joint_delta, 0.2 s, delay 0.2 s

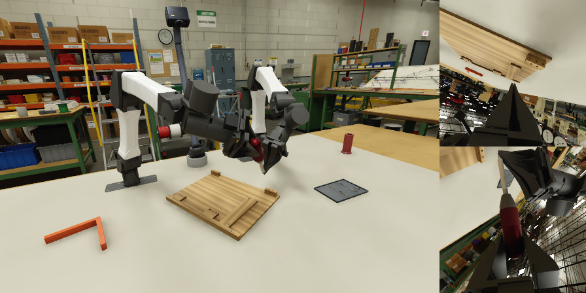R joints 27 20 88 9 47 25, 453 49 974, 26 91 -33, -62 42 66, 35. L joints 12 0 120 31 51 -32, 370 141 850, 24 -70 -68, 85 49 -21, 1. Camera 891 -222 1161, -88 34 -33, 38 93 -5

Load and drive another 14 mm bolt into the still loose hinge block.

R500500502495498499490 L511526449565526482499
